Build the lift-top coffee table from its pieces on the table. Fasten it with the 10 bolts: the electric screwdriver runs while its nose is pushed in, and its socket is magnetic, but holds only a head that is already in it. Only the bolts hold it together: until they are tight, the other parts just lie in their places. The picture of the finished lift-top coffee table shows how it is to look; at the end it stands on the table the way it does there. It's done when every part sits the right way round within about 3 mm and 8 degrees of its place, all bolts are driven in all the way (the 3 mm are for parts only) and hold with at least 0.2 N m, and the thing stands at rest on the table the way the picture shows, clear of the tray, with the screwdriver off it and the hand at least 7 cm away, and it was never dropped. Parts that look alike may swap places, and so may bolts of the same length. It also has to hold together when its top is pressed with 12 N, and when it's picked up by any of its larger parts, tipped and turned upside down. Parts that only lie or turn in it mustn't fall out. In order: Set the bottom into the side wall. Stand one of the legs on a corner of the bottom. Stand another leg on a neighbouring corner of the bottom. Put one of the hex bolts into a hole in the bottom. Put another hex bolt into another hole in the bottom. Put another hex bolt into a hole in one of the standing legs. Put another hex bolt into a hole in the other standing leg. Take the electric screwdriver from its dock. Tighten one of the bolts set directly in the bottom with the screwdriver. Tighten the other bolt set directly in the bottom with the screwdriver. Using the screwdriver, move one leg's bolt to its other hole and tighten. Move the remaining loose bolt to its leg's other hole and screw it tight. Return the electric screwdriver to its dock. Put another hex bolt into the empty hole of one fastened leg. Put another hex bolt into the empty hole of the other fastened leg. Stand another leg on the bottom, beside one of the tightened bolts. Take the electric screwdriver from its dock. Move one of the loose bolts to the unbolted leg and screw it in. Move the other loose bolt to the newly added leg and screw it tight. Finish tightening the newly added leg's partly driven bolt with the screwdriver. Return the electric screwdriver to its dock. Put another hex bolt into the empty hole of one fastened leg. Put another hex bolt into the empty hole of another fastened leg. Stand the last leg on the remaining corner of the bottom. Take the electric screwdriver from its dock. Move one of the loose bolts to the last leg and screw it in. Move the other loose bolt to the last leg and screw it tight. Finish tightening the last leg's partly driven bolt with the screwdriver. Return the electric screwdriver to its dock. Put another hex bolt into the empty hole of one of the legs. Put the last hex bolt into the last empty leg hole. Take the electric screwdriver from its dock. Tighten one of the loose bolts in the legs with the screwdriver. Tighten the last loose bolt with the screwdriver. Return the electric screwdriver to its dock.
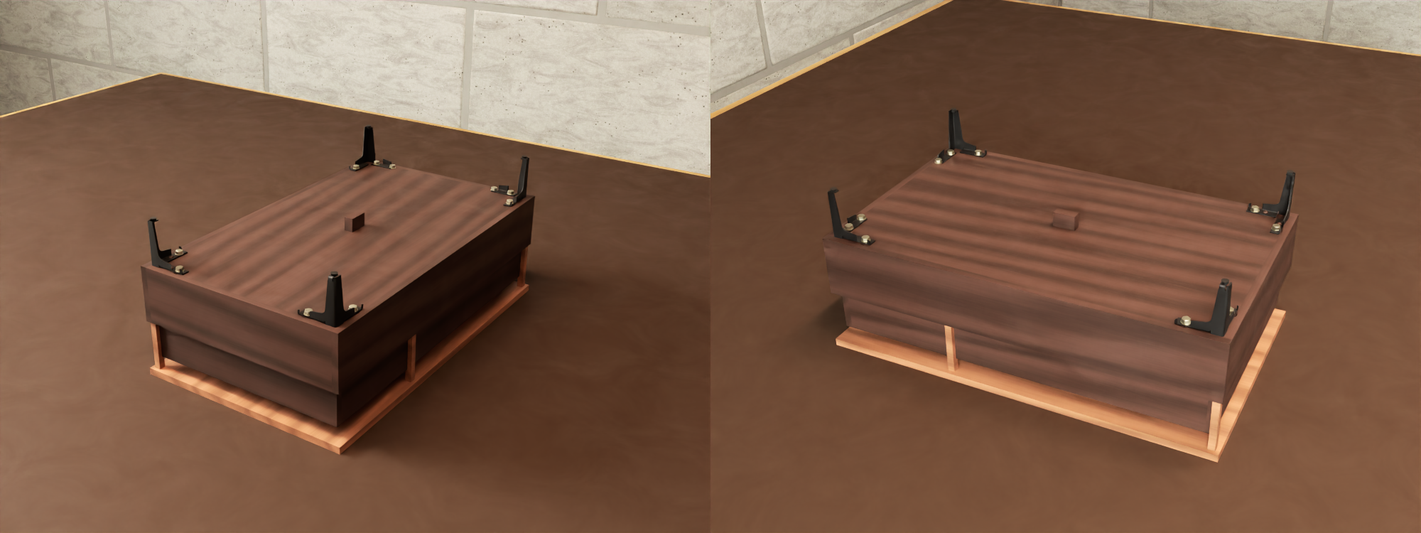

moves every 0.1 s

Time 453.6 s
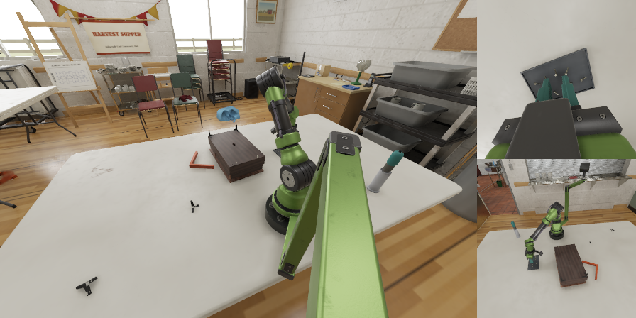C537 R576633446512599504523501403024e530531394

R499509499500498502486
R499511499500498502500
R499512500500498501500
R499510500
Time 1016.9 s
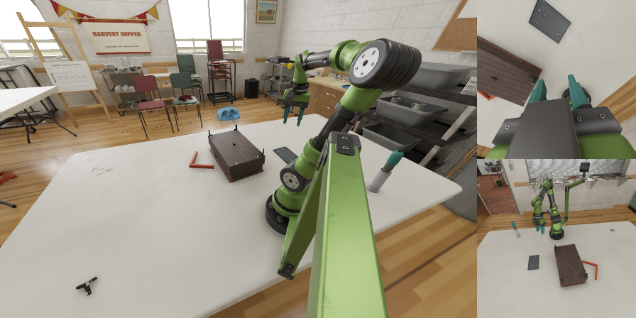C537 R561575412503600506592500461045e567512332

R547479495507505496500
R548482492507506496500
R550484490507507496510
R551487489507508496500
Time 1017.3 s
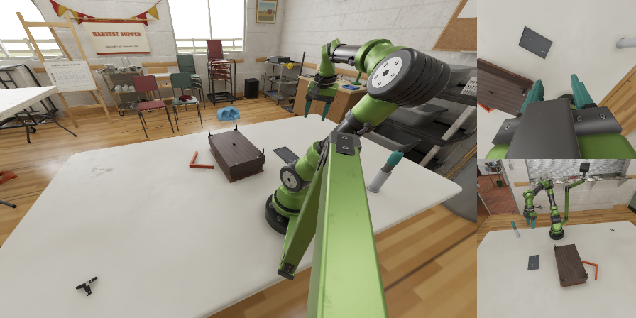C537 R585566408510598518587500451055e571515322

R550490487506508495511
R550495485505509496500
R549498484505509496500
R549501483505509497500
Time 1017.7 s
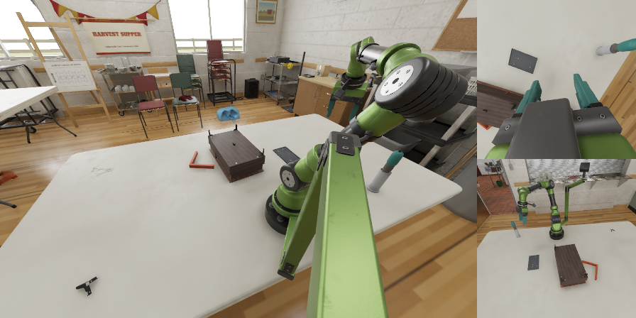C537 R604564403517596523581499442066e572517315

R549503481504509497504e503505490
R548507480503510497500
R546510479503510498500
R545513478502510498500
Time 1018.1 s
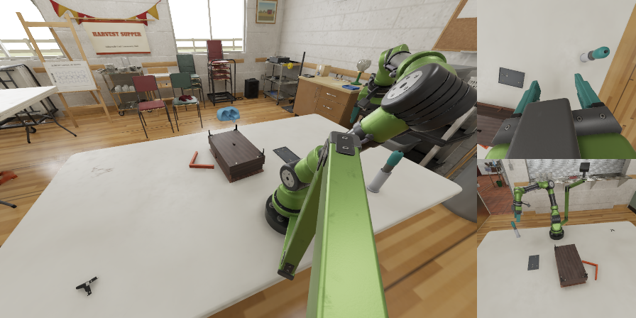C537 R624567394524594525572500431070e573519312

R544516478501509498500e508504497
R543521477501509498500
R541526476501509499500
R536528477501509499500
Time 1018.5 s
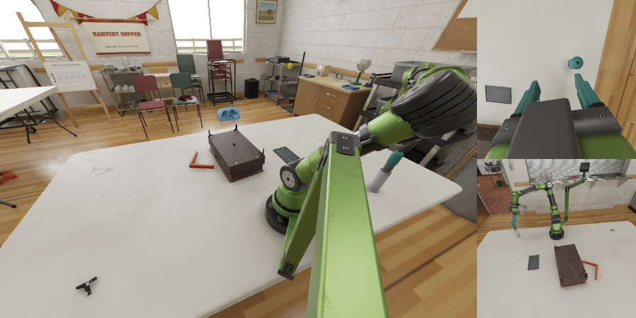C537 R643576384529593523562500422070e577521311

R530528479500508499500
R524524482500506500500
R518519487500504500500e511507496
R510511492
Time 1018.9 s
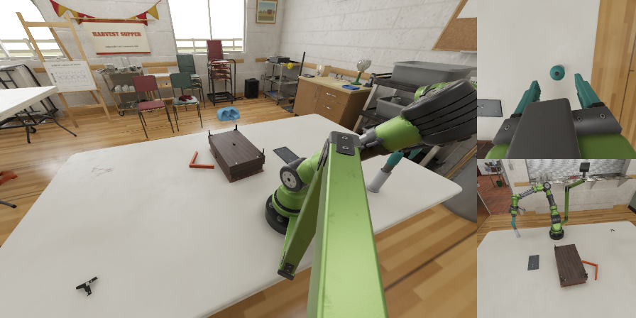C537 R655587375531593521554500416070e582524309

hold
hold
hold
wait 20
R501502501
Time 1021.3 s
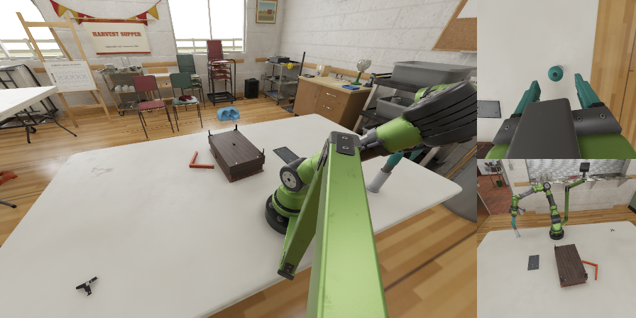C537 R655588375531593520554500416070e582525309

R504509502
R506516504
R507521505
R508523505500501500500
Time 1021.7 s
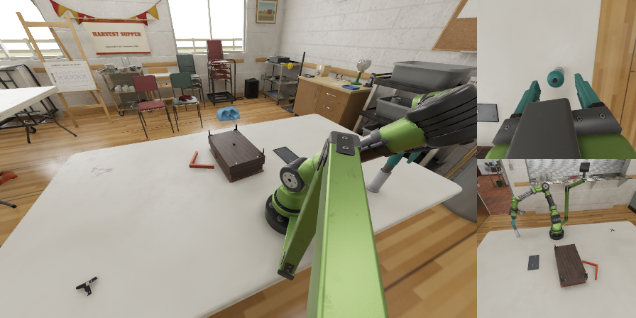C537 R657594376531593520554500416070e586526310

R508524505
R507522505
R506518505
R505513503
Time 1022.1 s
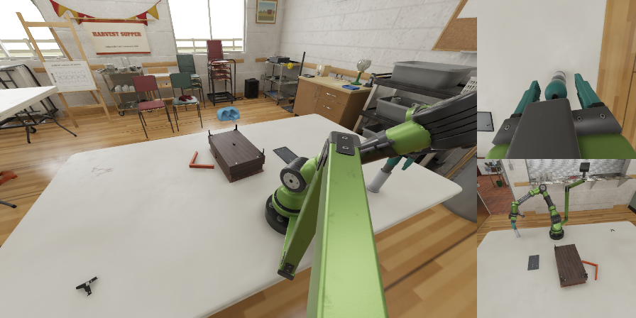C537 R660603379531593520554500416070e592529312

R503507501
R501502500500500500460
R500500500500500500460
R500500500500500500460
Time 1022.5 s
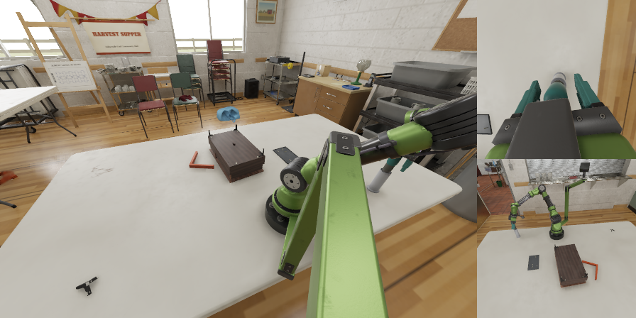C537 R661605379531593520553500416069e593529312

R500500500500500500460
R500500500500500500460
R500500500500500500490
R500500500500500500490
R500500500500500500490
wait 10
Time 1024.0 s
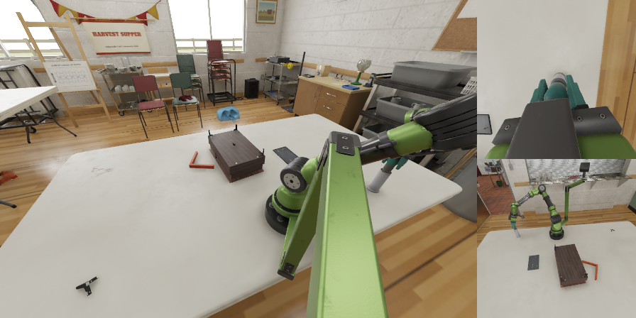C537 R661605379531593520553500415039e593529312

Re490485515
hold
hold
hold
hold
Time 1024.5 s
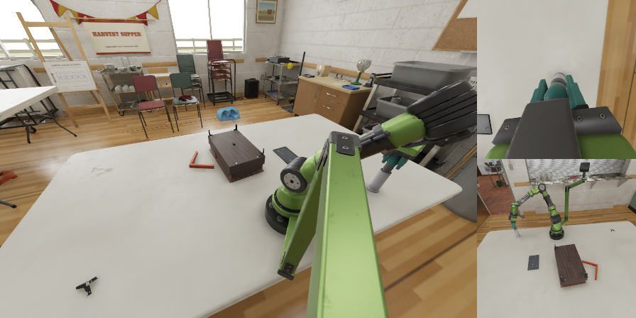C537 R661605379531593520554500416039e590526316

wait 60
R500498500
R500489500
R500478500
R500471500
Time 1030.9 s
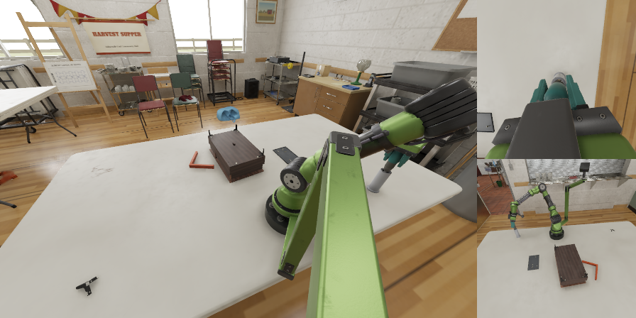C537 R661602379531593520554500416039e589525316

R500469500
R499468501
R500466500
R500466500
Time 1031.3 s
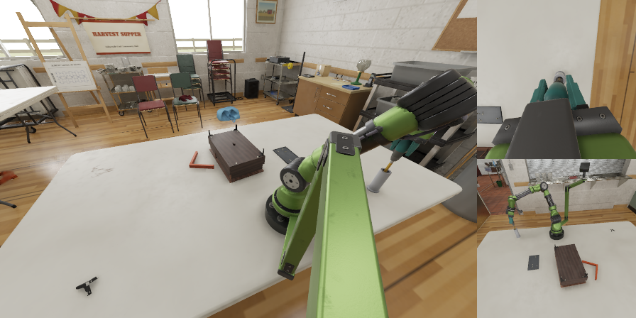C537 R661587379531593520553500415039e584522317

R498467500500500499500
R491471506500500497500
R483477514501501494500
R476483526501502491500e473487508
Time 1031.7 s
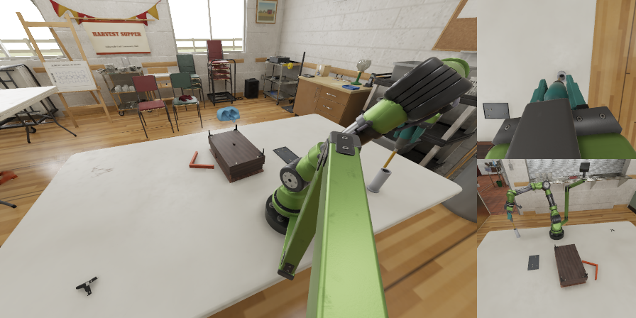C537 R657574382536591521553498415039e577518320

R471488535501502488500
R467491538502502488500
R465493538502501488500
R464492537502500489500
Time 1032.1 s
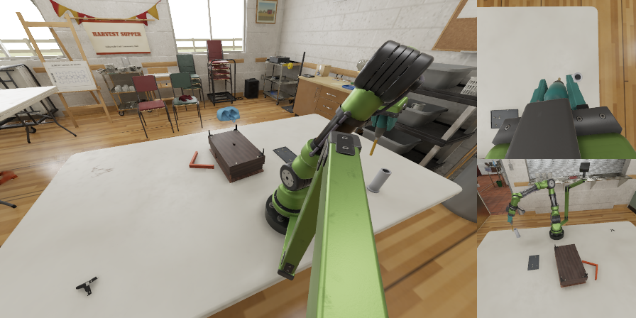C537 R643570397552583521550491414039e565512326

R463492536503500490500
R463492536503499491500
R462493536502498492500
R461494535502498493500
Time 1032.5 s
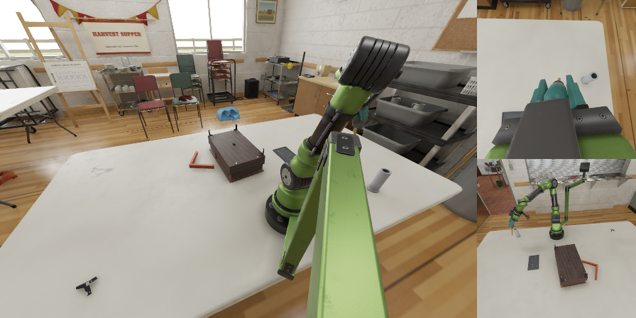C537 R629567411562575524549487414039e559511330

R460495533502498494500
R460496532502497495500
R459497531502497496500
R458498531502497497500
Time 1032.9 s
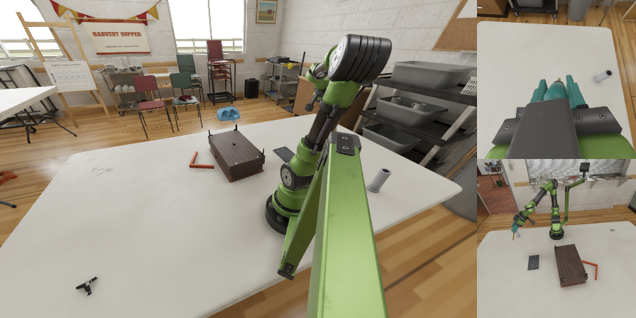C537 R610566427568568529551485415039e557509337

R458498531502497498500
R457499529501497499500
R455499527501496500500
R454500526501496501500
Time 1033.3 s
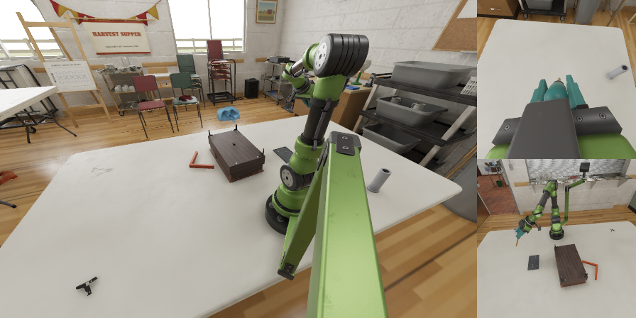C537 R594565439568566532554485417039e553509346

R453500525500497502500
R452501524500497503500
R450502523500497504500
R450502522499497505500
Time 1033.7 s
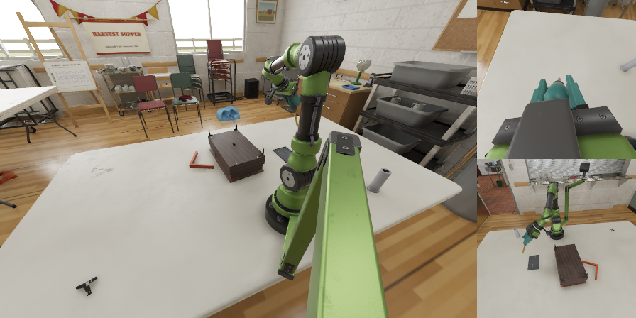C537 R570566451563569536558488420039e547510355

R451504522498498506500
R451505522498498507500
R450505521498499508500
R449505519498499509500
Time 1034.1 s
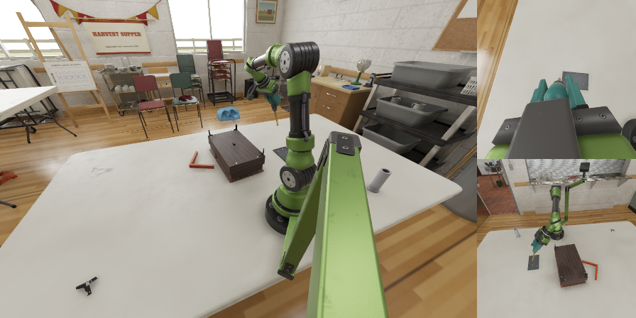C537 R552568459556575535561491421039e539513367

R449506516497500509500
R448506514496501510500
R447507513495501511500
R451507511495502511500
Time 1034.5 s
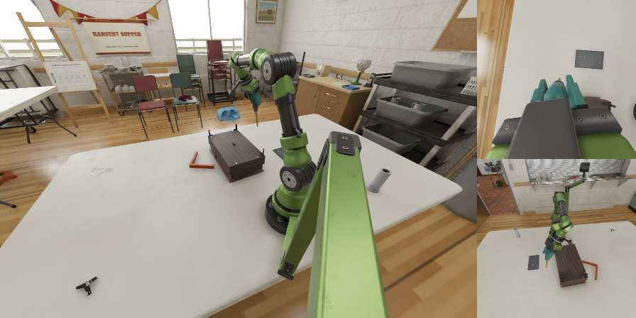C537 R526571467543586529561496421039e530520378

R455508508496503511500
R462507506496503510500
R470506505497502507500
R483503504499501504500
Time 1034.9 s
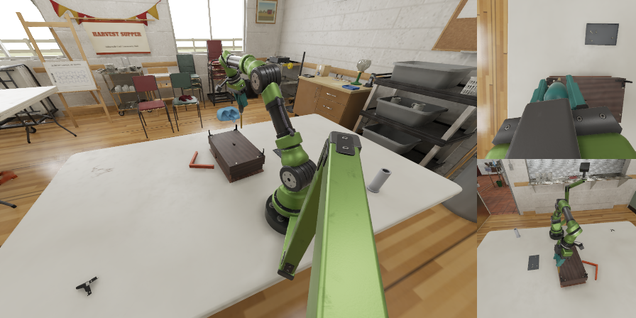C537 R509574470531592522558500419039e524527387

hold
hold
hold
hold
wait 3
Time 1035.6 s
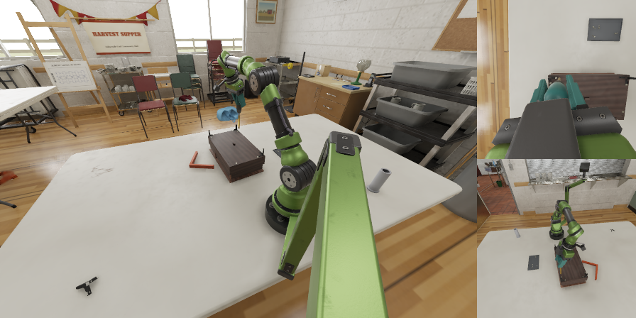C537 R508575470530593522558501419039e524528388

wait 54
R500500500500502500500
R500500500500506500500
R500500501500509500500
R500501502500509500500
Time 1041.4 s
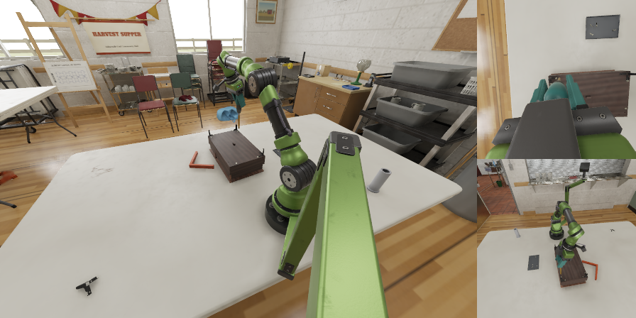C537 R508575470531593520553501415039e522530389

R500501501500509500500
R499501501500510500500
R499501501500510500500
R499501501500509500500
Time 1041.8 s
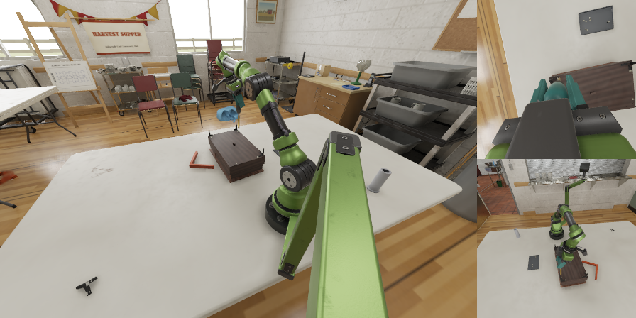C537 R508575471534593515539501408039e520534393

R499501501500509500500
R500501501500510500500
R500502501500510500500
R499501502500509500500
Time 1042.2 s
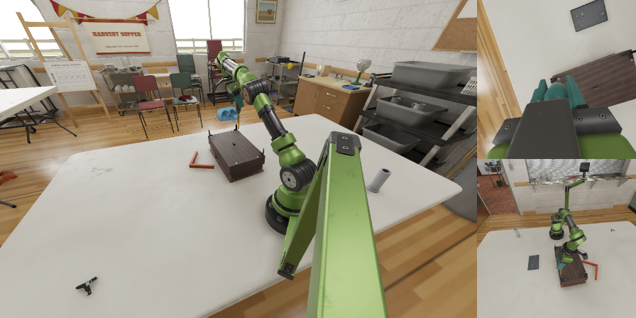C537 R507576471536593510525501403039e518539397

R499501502500509500500
R499501501500510500500
R499503500500508500500
R499506500500505500500
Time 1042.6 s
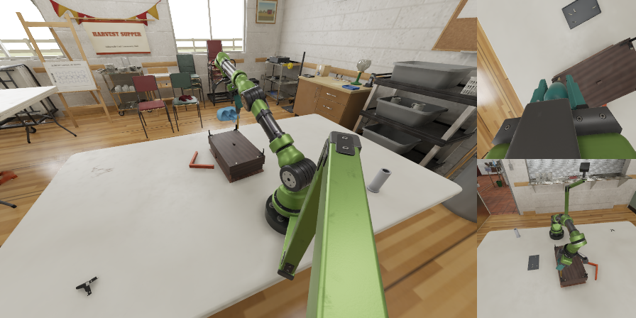C537 R507577472537593505512501401039e517547402

R500505500
hold
R500500500500500500500
hold
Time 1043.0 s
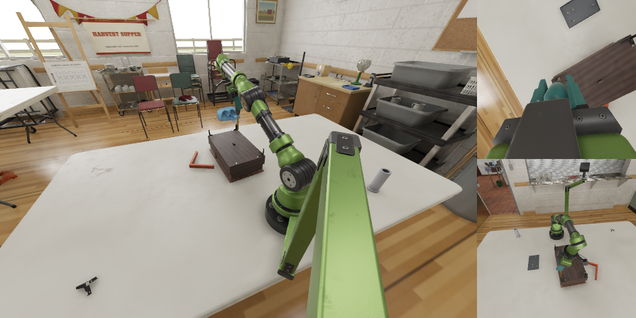C537 R507579472537593504510501400039e517547402

hold
hold
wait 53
Re496501498
hold
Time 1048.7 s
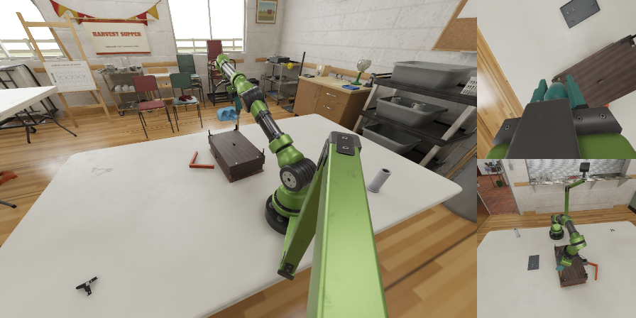C537 R507579472537593504510501400039e516547402

hold
R500500500
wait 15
R500501499
R500502499
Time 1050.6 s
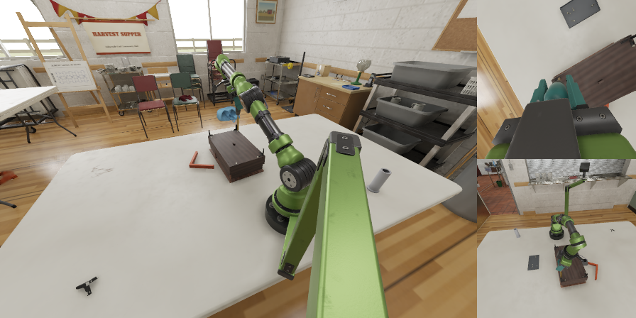C537 R507579472537593504510501400039e516547401

R500502500
hold
hold
hold
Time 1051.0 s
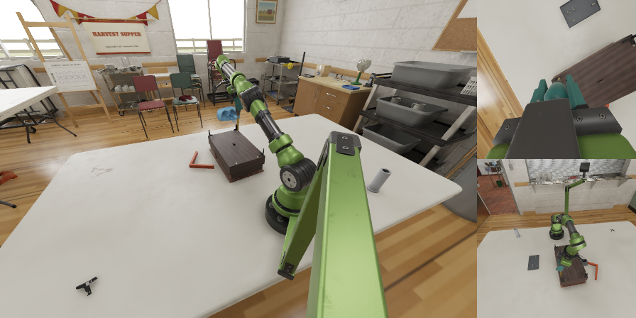C537 R507580472537593504510501400039e516546401

R500501500
hold
hold
hold
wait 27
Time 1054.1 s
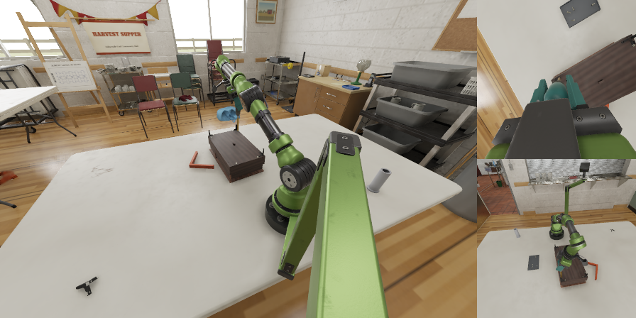C537 R507580472537593504510501400039e516546401

R501501500
R502501500
R503501500
R503501500
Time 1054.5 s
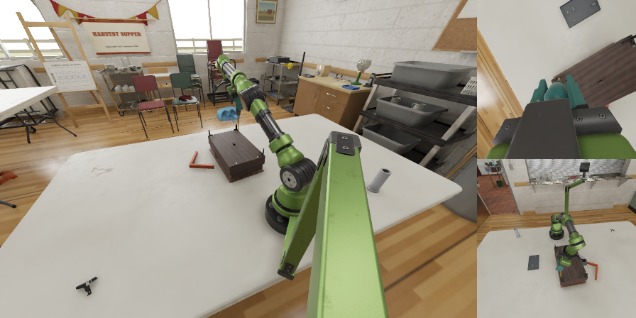C537 R508580472537593504510501400039e516545400

R502501500
hold
R498501500
R496502500
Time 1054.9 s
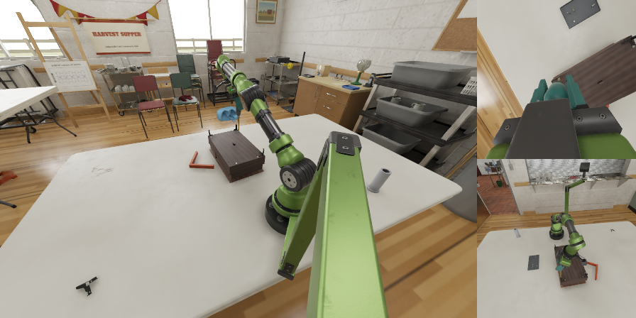C537 R507580472537593504510501400039e516545400

R494502500
R494501499
R495501499
hold
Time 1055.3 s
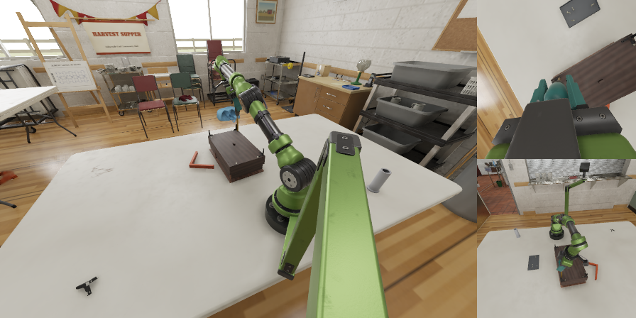C537 R506580471538592504510501400039e515547401

R499500500
R501500500
R502500500
R502501500
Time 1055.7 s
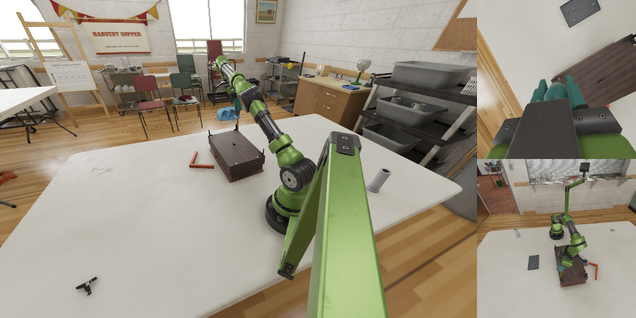C537 R506580472538593504510501400039e515546401

hold
hold
hold
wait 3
Re495503499
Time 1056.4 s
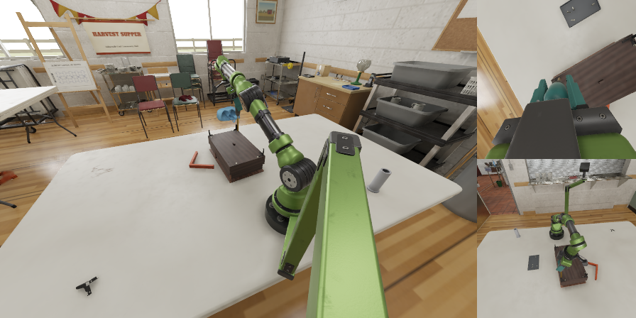C537 R507580472537593504510501400039e516546400

hold
hold
hold
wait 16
R500499500
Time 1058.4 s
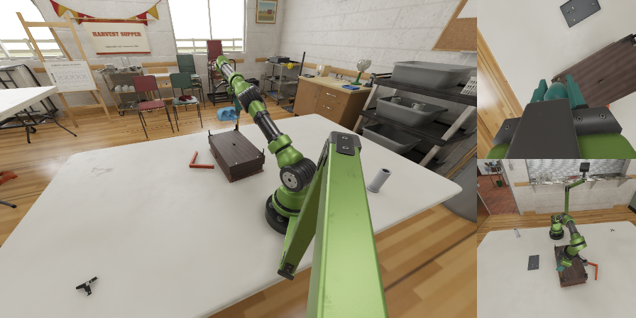C537 R507580472537593504510501400039e514547400

R500497500
R500496499
R500495499
R500494500
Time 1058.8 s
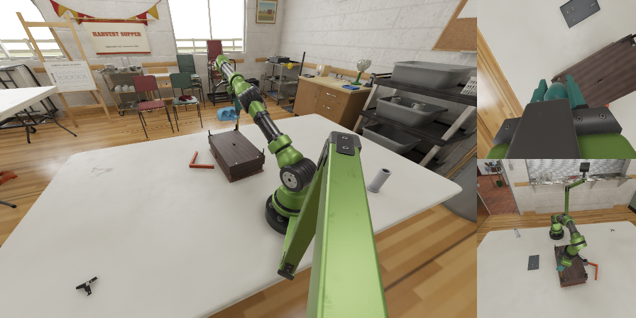C537 R506579471537593504510501400039e514547400

R501493500
R501492500
R500493500
hold
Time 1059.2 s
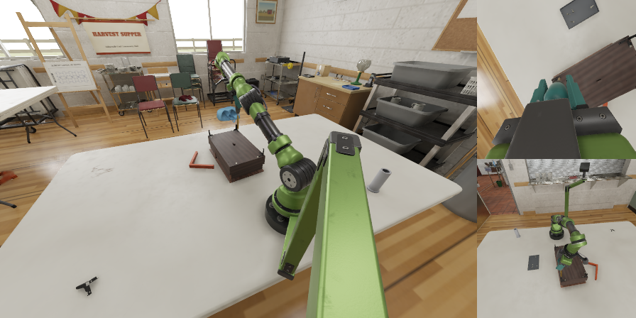C537 R507577472537593504510501400039e516550403

hold
hold
hold
hold
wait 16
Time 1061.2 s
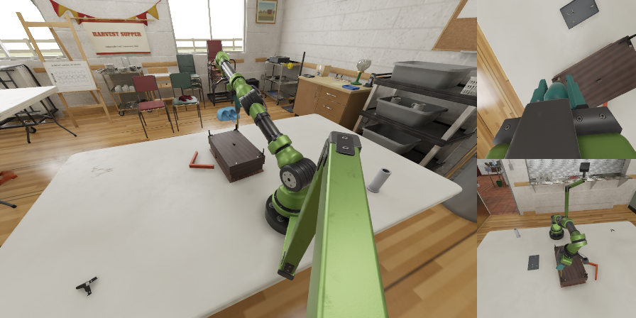C537 R507576472537593504510501400039e516550404

hold
hold
hold
hold
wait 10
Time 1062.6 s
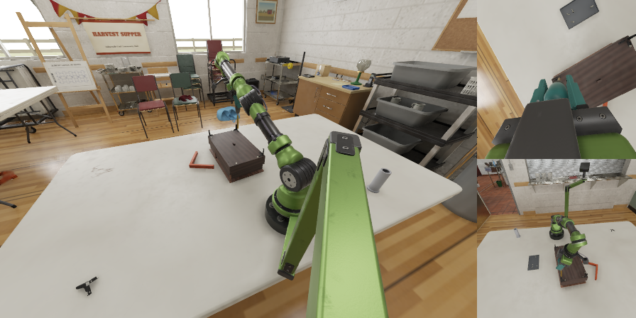C537 R507576472537593504510501400039e516550404

hold
hold
hold
hold
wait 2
